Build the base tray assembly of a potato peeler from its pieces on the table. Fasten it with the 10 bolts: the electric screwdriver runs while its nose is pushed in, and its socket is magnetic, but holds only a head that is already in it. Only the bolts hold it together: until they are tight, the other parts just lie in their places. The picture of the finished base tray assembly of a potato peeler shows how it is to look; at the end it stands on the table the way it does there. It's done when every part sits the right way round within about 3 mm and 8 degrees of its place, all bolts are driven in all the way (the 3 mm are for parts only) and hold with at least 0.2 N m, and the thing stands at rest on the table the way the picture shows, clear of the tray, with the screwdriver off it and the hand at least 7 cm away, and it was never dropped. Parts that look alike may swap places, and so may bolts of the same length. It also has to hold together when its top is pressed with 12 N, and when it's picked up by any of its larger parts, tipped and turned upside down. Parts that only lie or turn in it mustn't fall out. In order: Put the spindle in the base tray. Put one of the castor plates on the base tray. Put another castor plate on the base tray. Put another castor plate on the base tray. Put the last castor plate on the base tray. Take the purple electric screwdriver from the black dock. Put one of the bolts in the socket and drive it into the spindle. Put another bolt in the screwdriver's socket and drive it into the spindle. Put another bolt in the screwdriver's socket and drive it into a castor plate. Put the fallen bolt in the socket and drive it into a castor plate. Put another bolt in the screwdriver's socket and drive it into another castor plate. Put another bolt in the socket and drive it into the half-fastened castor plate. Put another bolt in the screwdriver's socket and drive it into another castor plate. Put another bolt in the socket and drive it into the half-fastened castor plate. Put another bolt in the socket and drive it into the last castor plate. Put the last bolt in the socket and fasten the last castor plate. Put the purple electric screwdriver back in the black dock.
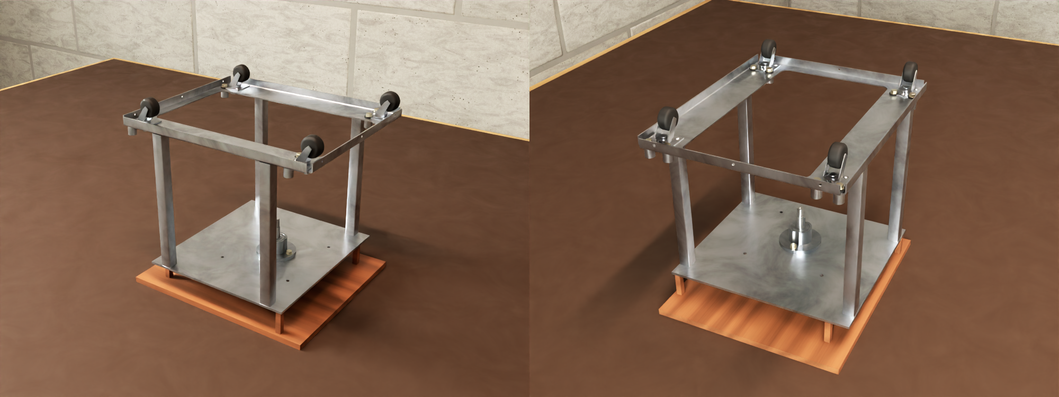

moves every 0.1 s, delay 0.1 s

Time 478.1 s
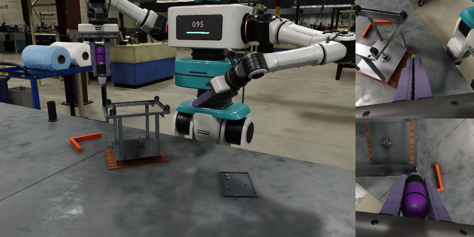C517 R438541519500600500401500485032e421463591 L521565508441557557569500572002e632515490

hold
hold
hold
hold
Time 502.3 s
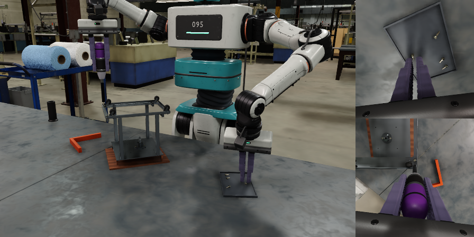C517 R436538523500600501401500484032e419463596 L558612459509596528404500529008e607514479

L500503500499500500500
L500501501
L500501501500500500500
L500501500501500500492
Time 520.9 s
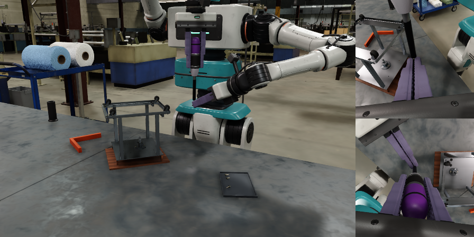C517 R520533509500600500401500486032e468446561 L520565509437547562569499572002e632518491

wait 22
L500501500500500500514
L500501500500500500507
hold
R500498500
hold
hold
hold
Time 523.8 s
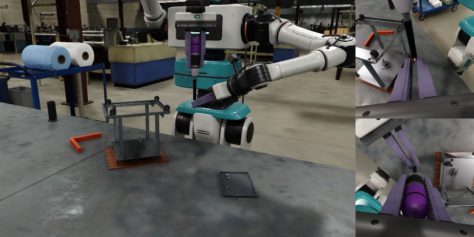C517 R520533509501600500401501486032e468447561 L520565509437547562569499572008e632518491

hold
R500498500 L502499498
R499496500 L505499494
R499492500 L509500490500499499500
R498489500 L512503487500498495500
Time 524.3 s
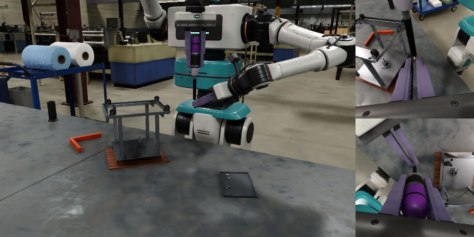C517 R520532509501600500401501486032e468446561 L521565507437547562569499572008e633517491

R496489499 L512508487501497488500
R491493496 L510515487503496480500
R486496493 L510520485503494473500
R480498491e493500502 L513525482503491466500
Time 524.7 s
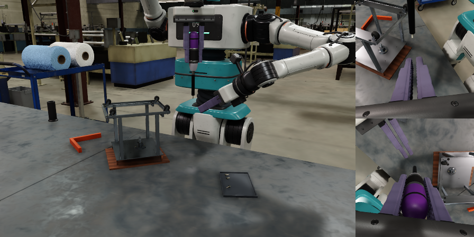C517 R518528509501600500401501486032e466446562 L527569502443556560565485575008e632515490

R475499490 L515527479502489462500
R472499488 L516527478500487460500
R471499487500500501500 L516527477498485461500
R471498487 L516526477494484462500e463490485
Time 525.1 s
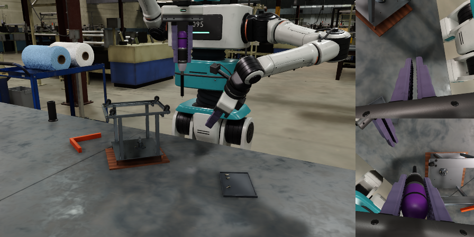C517 R507528504501600500401501486032e462447562 L533580493472578556534454582008e620513483

R474499489 L517525477491483463500
R478500491 L517523476488482464500
R484503493 L517523476486482466500
R490508495 L517522475483482469500
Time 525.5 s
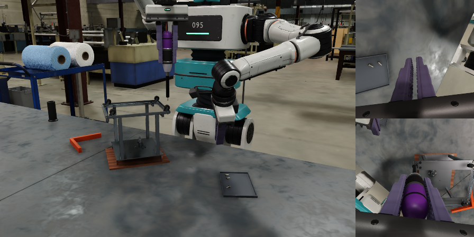C517 R496528499500600501401500486032e457450562 L541591482508590543484458589008e603510477

R494511497 L515521478484484473500
R498512499 L511518483487487478500
R500510500 L507517489490492485500
R500507500 L504519495494496492500
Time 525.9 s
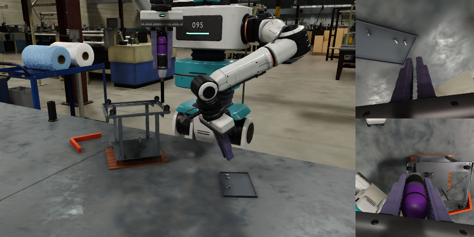C517 R492533497500600500401500486032e455453561 L547600473537588529451492587008e587511476

R500505500 L502519498497498497500
R501503499 L500514500
R501502499 L500508500
L500504500
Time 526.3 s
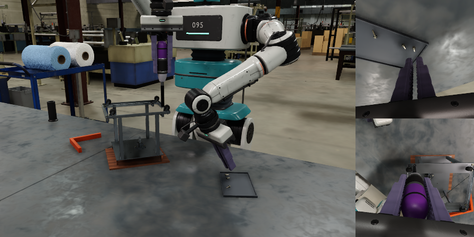C517 R493536497500600501401500486032e455454560 L548608471543587526447501585008e582516477

L500503500
hold
hold
hold
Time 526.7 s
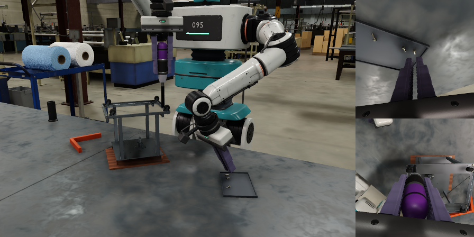C517 R493536497500600500401500486032e455454560 L548609471543587526447501585008e582516477

hold
hold
hold
hold
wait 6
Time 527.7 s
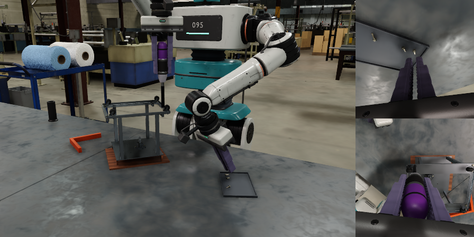C517 R493536497500600500401500486032e455454560 L548609471542587526447501585008e582516477

hold
hold
hold
hold
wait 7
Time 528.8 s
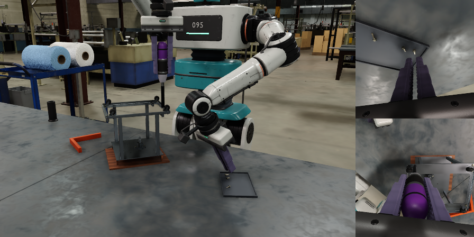C517 R493536497500600500401500486032e455454560 L548609471542587526447501585008e582516477

hold
hold
hold
hold
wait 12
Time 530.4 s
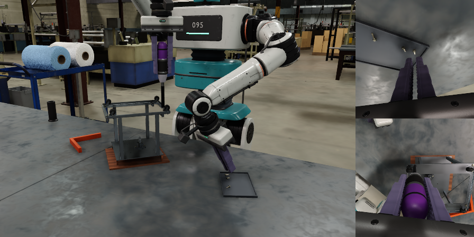C517 R493536497500600500401500486032e455454560 L548609471542587526447501585008e582516477

hold
hold
hold
hold
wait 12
